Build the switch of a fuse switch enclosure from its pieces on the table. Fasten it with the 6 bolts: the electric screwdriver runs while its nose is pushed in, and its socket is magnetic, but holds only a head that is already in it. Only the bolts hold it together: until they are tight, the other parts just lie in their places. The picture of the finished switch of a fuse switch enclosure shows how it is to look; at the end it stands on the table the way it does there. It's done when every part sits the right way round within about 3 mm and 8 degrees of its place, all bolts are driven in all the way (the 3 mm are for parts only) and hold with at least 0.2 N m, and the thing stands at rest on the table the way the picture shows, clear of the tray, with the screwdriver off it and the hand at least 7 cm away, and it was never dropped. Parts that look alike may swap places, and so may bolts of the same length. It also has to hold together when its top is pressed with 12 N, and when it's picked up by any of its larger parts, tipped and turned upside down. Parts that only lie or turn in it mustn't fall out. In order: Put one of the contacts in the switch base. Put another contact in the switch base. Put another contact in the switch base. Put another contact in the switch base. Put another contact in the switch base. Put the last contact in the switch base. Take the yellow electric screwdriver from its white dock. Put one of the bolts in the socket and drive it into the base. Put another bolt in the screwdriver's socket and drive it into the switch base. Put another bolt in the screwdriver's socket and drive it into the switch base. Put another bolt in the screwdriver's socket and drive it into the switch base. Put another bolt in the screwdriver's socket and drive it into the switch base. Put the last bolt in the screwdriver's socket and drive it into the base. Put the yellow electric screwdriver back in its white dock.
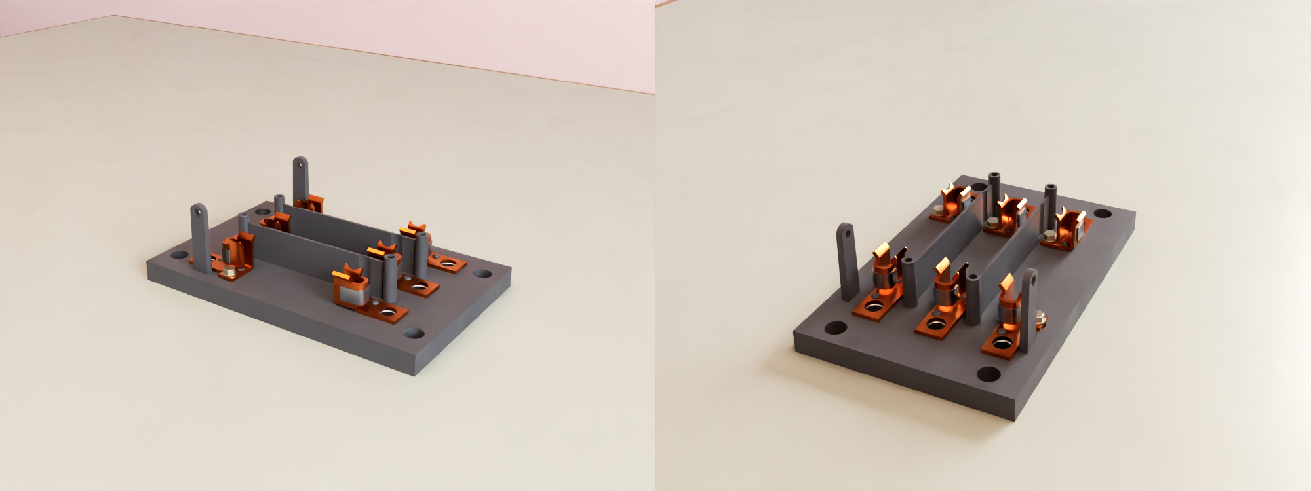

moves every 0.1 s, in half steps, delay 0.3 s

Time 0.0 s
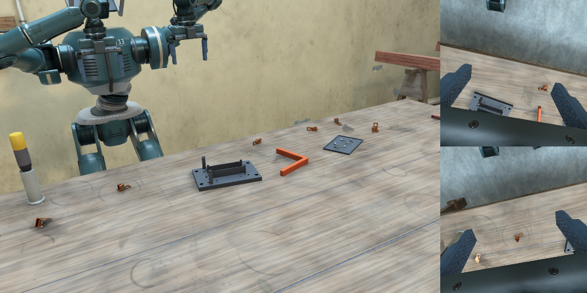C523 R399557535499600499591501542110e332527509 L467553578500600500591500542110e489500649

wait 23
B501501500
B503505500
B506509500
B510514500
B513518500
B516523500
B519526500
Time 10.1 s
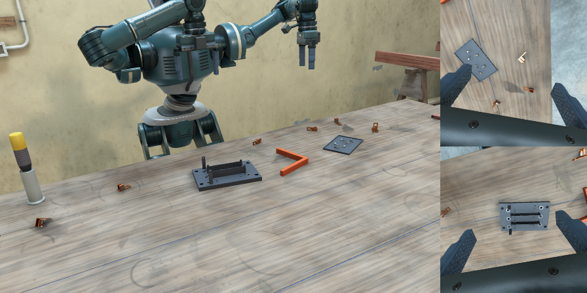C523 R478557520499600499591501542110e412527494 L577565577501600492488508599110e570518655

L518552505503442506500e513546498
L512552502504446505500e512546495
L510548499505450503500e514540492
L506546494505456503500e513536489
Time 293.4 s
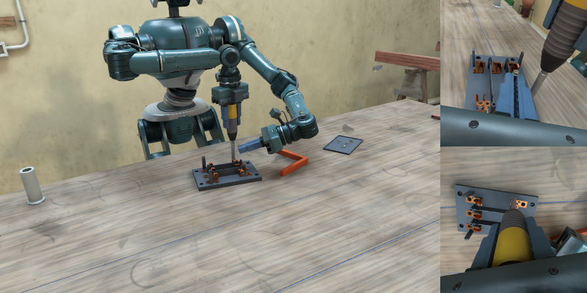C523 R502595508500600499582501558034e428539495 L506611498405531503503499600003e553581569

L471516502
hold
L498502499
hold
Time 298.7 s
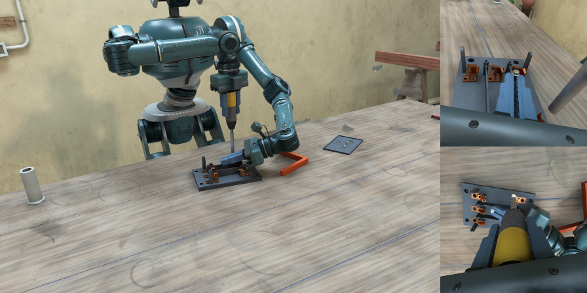C523 R502583508500600500582500558034e427533495 L493620497405531504504499600003e547586568

R562476512 L577490527498470503500
R566488517 L578496544499456506500
R565490516 L576498552499448506500e570514645
R561496514 L571502554498446508500
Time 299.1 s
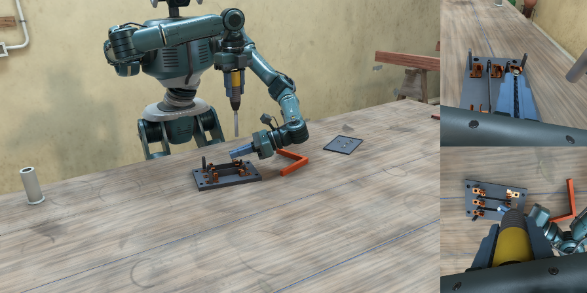C523 R508569509499600500582500558034e433526498 L502615498405531500500500600003e553584572

R558504512 L566504551497448510500
R539518508 L553504541497458510500
R517532503 L536504530497472505500
R501528498 L519502515498484503500
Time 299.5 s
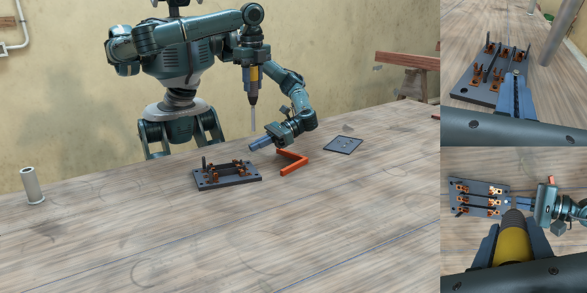C523 R522567513499600500582501558034e447525506 L518614509410527465464500593003e568587601

hold
L502500501
hold
hold
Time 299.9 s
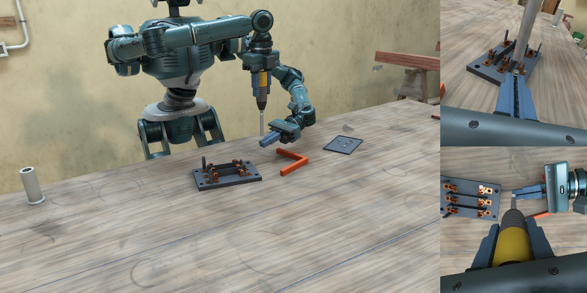C523 R527573514500600500582501558034e451527508 L527615516420522444443499582003e570587619

hold
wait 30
R502502501
R504510505
R503514506
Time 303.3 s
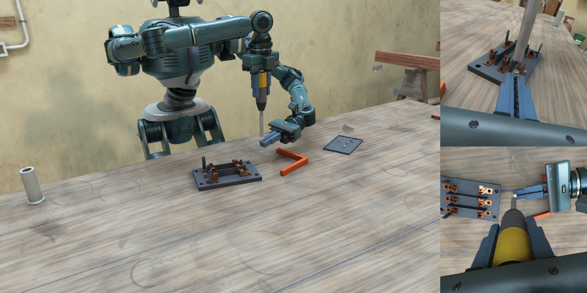C523 R527573514500600500582501558034e451527508 L527615516420522444443499582003e570587619

R503508504
hold
hold
hold
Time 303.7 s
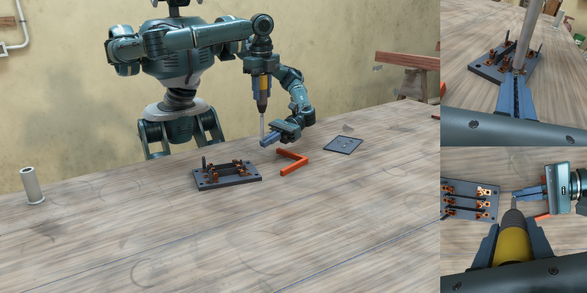C523 R527575515500600500582501558034e452528509 L527615516420522444443499582003e570587619

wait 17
R499502502
R500506504
R501510503
R500510500
R500512500
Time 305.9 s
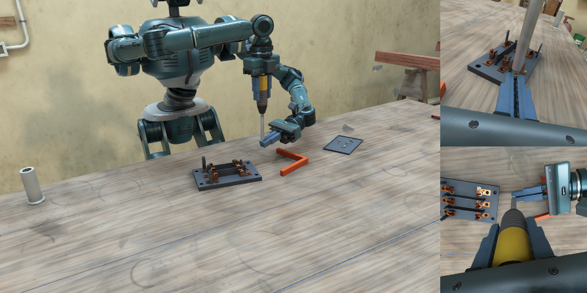C523 R527576515500600500582500558034e452529509 L527615516420522444443499582003e570587619

R500512500
R500510500
hold
hold
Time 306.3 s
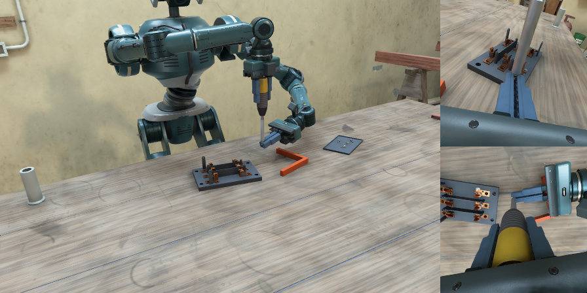C523 R527578515500600500582500558034e452530509 L527616516420523445443499582003e570587619

hold
R502502501
R502494501
R502494501
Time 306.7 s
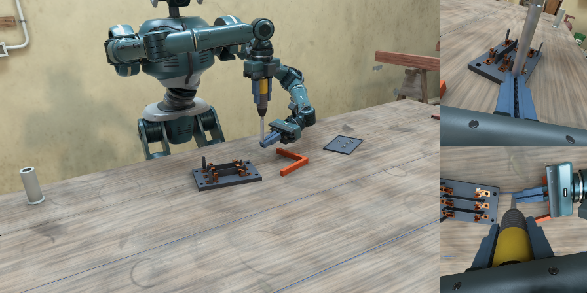C523 R527578515499600500582501558034e452530509 L527615516420523445443499582003e570587619

hold
hold
hold
hold
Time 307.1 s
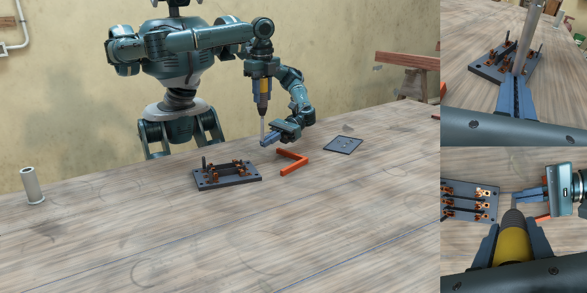C523 R528577515499600499582501558034e452529509 L527615516420522444443499582003e570587619

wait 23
L499500502500500500514
L499500502500500500510
L500500500
hold
R500492500
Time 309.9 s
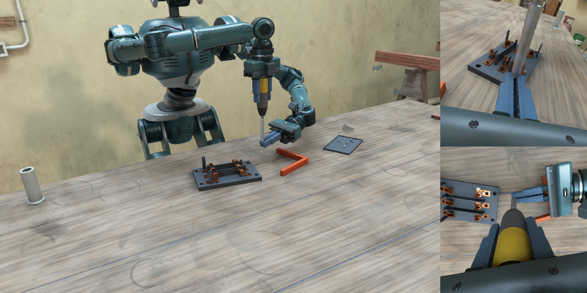C523 R528577515499600500582501558034e452530509 L527615516420522445443499582008e570587619

R500482500
R500472500
R500468500
R500472500
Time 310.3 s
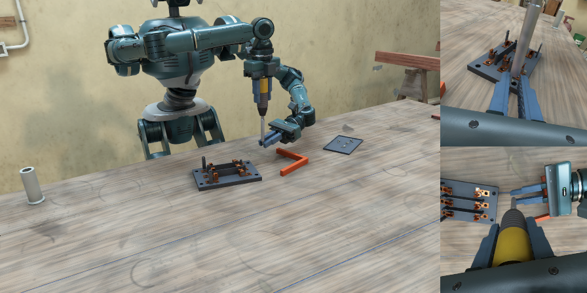C523 R528577515500600500582500558034e452530509 L527615516420522444443499582013e570587619

R500484500
hold
hold
hold
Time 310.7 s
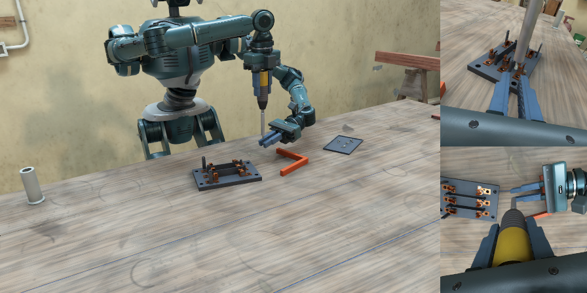C523 R528572515500600500582500558034e452527510 L527615516420522444443499582013e570587619

hold
hold
hold
hold
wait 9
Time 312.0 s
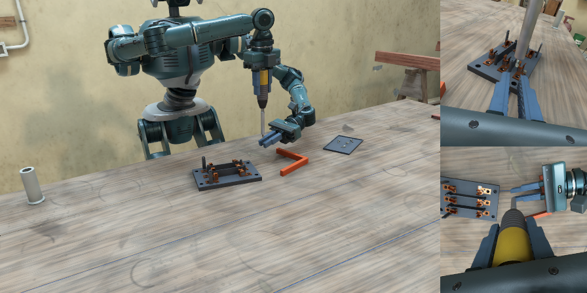C523 R528571515500600500582501558034e452526510 L527615516420522444443499582013e570587619

hold
hold
hold
hold
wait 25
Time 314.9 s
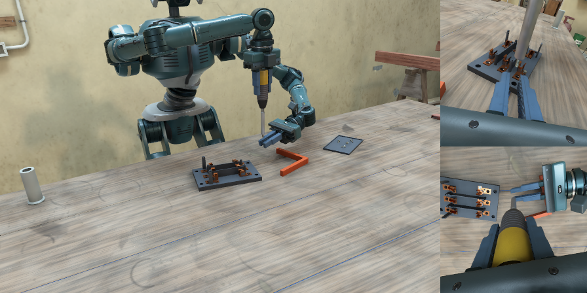C523 R528571515500600500582501558034e452526510 L527615516420522444443499582013e570587619

hold
hold
hold
hold
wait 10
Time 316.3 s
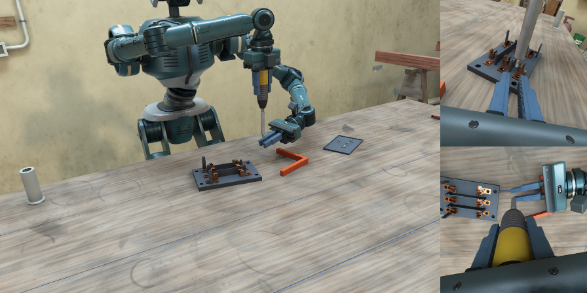C523 R528571515500600500582501558034e452526510 L527615516420522444443499582013e570587619

hold
hold
hold
hold
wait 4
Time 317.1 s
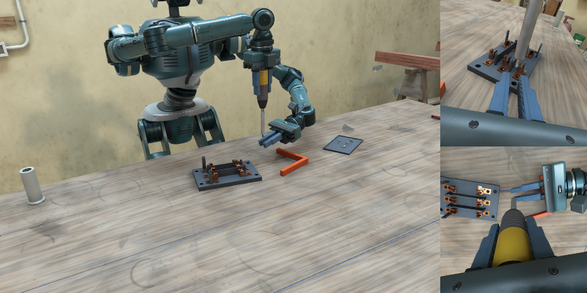C523 R528571515500600500582501558034e452526510 L527615516420522444443499582013e570587619

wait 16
R493498496 L509496508
R481500489 L524492518
R466506479 L538486526511498501500
R452510471 L544480525529494502500
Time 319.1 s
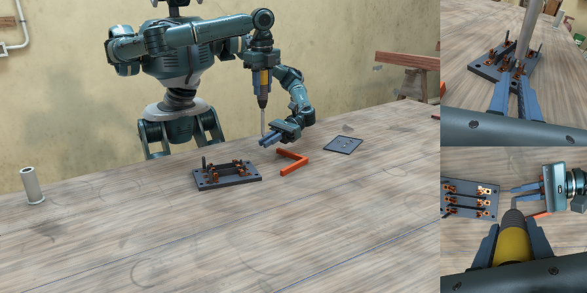C523 R528571515500600500582501558034e452526510 L527615516420522444443499582013e570587619

R443512463 L551484520545488502500
R439512458 L551496515555482504500
R439512458 L555506513562478505500
R441514462 L557508514563476503500
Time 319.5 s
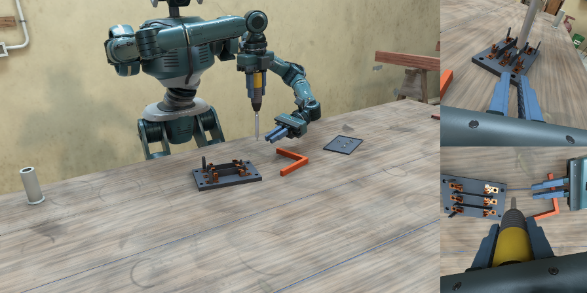C523 R521573511500600499582501558034e446527505 L534612521421527445441491580013e574581623

R456522473 L560508516561472502500
R477534484 L563506515559468501500
R492538493 L564506513558464498500
R497532496 L562504512557462497500
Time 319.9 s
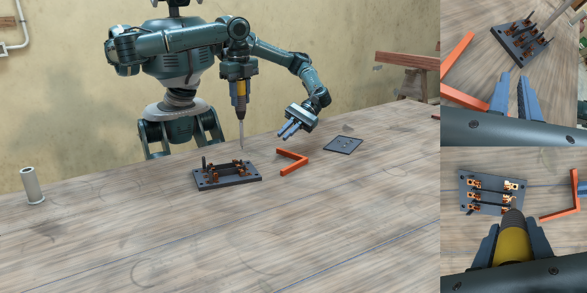C523 R508576502500600500582500558034e432530497 L545612523428548450431458559013e580570623

R499518497 L560502511555460496500
R500506500 L559504513551456495500
R500500500 L561504514550454494500
L562504517548452493500
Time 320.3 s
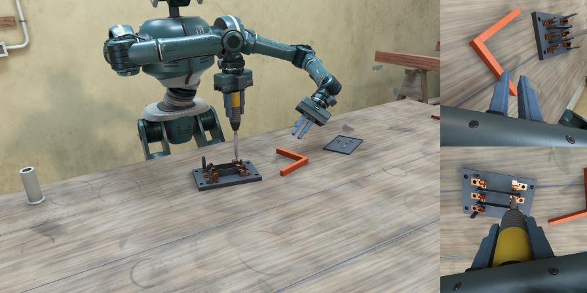C523 R505584500500600500582500558034e429534496 L559613526440568458421441518013e582562622

L561502514544450491500
L561504514541448489500
L563504515537446487500
L563504515536446486500
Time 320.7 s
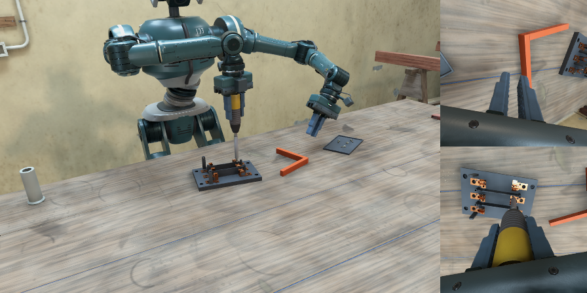C523 R505585499500600500582501558034e429534496 L572614529455584470421447469013e584558619

L563502515535446483500
L561500514531444481500
L557508514526444478500
L549520511522446478500
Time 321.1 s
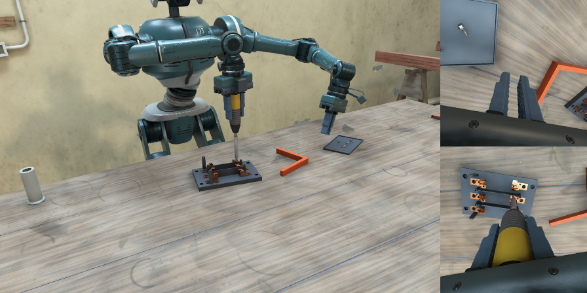C523 R505585499500600500582501558034e429534496 L585614532473595482438469428013e584556615

L532532509517458482500e498500478
L516540504511474488500
L506530501506486494500
L500516500502494497500
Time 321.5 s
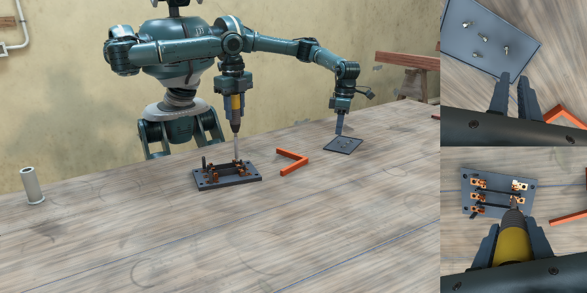C523 R505585499500600500582501558034e429534496 L597616534493600495470493405013e584555610

hold
hold
hold
hold
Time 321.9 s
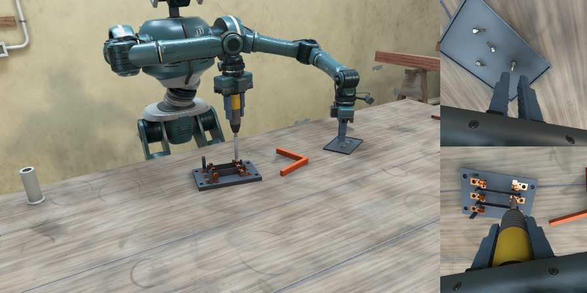C523 R505585499500600500582501558034e429534496 L599623535499600500483500401013e584556607

hold
hold
hold
hold
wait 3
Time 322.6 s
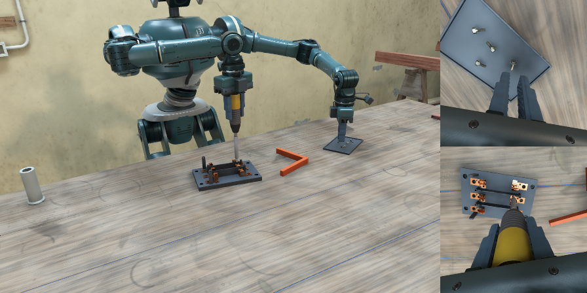C523 R505585499500600500582501558034e429534496 L599623535500600500483500402013e584556607

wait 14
R500500500
R497508498
R495518497
R495522497
